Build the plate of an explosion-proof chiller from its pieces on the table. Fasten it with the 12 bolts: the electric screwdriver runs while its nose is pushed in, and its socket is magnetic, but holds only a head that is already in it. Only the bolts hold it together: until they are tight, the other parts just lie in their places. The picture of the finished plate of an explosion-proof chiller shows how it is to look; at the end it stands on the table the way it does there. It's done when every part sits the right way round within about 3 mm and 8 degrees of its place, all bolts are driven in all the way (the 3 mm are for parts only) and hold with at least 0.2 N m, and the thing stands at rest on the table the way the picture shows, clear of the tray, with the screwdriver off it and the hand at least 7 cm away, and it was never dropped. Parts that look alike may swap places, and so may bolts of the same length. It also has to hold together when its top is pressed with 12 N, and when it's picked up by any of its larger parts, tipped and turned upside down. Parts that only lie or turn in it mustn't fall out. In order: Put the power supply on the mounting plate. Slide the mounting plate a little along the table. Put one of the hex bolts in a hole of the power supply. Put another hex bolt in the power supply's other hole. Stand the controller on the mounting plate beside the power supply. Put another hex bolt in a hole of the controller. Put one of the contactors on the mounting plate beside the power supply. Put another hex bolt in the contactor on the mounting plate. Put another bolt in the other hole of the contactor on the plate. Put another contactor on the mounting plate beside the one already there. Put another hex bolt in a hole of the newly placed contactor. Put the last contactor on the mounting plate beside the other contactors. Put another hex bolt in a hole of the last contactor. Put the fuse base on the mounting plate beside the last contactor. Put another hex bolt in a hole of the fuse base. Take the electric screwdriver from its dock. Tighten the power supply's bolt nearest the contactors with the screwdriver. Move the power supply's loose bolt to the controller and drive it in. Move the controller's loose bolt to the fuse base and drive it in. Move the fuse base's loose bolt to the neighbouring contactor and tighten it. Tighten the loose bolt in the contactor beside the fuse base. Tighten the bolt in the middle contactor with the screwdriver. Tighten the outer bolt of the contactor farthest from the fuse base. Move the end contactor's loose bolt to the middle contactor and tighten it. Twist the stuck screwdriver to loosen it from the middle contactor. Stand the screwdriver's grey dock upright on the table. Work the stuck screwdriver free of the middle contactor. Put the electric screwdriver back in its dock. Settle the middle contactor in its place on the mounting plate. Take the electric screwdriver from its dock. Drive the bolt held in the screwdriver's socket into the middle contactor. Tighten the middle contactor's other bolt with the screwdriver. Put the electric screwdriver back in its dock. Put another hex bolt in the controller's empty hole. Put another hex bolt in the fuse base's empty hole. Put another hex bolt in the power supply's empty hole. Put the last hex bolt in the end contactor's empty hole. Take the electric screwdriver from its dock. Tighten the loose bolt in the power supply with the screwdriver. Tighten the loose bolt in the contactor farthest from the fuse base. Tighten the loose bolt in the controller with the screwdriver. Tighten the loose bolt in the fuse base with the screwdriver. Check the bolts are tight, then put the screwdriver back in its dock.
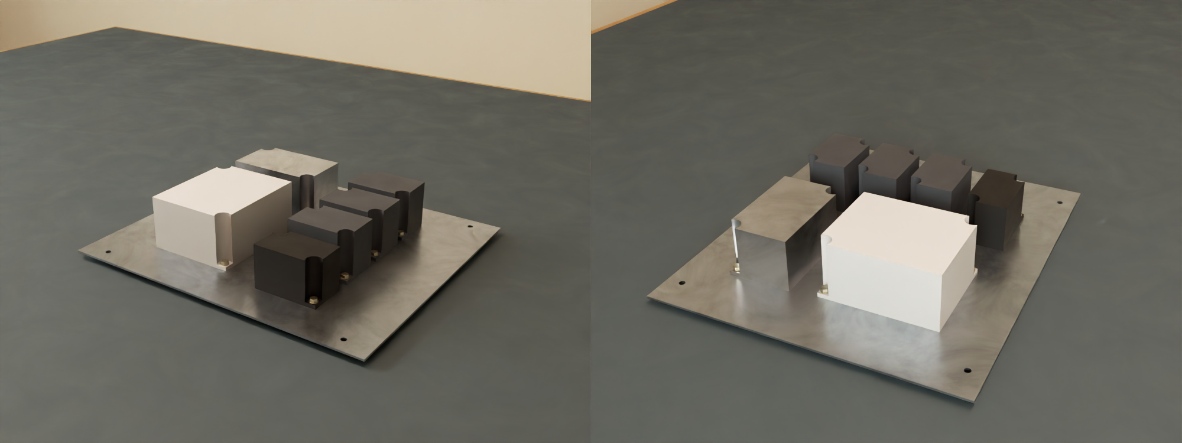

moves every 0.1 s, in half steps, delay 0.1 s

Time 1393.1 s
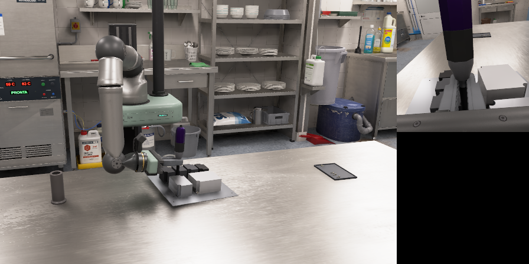C517 R487631579592514538538498408010e429536586

hold
hold
hold
hold
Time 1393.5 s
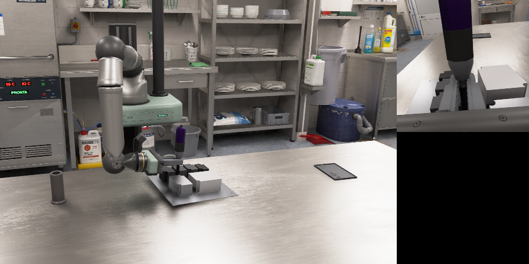C517 R487630579592513538539498408010e429536586

hold
hold
hold
hold
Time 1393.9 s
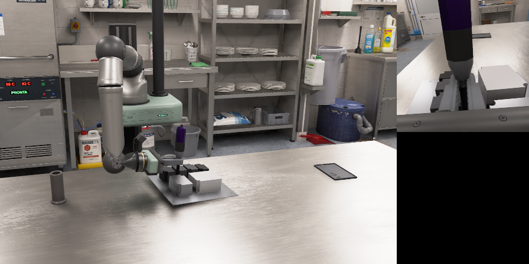C517 R487630579592513538539498408010e429536586

hold
hold
hold
hold
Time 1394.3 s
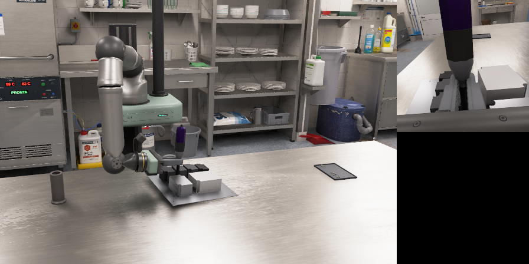C517 R487630579592513538538498408010e429537586

hold
hold
hold
hold
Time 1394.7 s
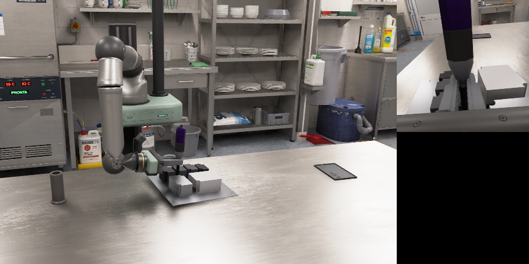C517 R487630579592513538539498408010e429537586

R499494498
hold
hold
hold
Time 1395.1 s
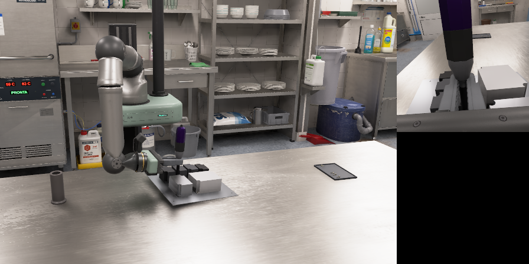C517 R487630579592513538538498408010e429536586

hold
hold
hold
hold
